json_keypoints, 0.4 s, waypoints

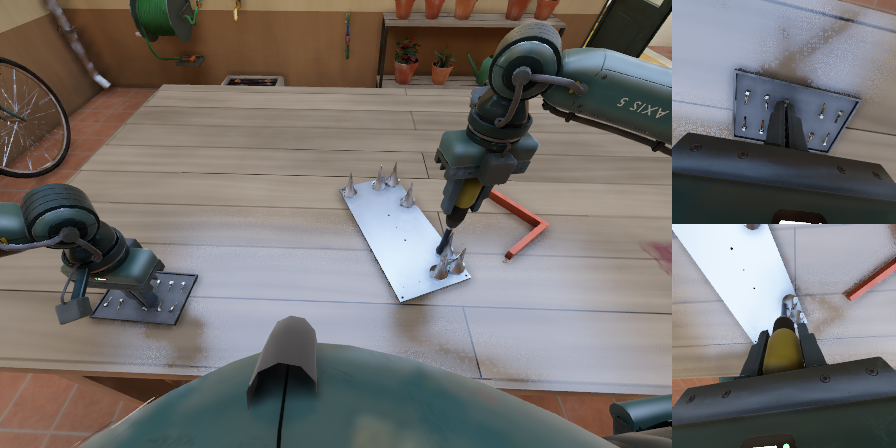R 410 -248 150, 0 0 -100, 0 -100 0, 35. L 383 281 15, 0 0 -100, 21 98 0, 2. Base. Camera 106 -10 477, 66 -8 -75, -13 -99 0
{"right": {"points": [409.3, -248.0, 269.7, 409.7, -220.8, 149.7, 409.8, -275.5, 149.7]}, "left": {"points": [382.3, 280.6, 135.0, 384.8, 291.4, 15.0, 380.2, 270.2, 15.0]}, "base": [0.0, 0.0, 0.000]}

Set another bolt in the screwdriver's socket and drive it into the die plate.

{"right": {"points": [408.9, -245.8, 325.5, 409.8, -235.0, 205.6, 409.8, -255.9, 205.5]}, "left": {"points": [389.2, 260.2, 177.1, 386.8, 248.3, 57.3, 390.9, 229.0, 60.8]}, "base": [0.0, -0.1, 0.000]}
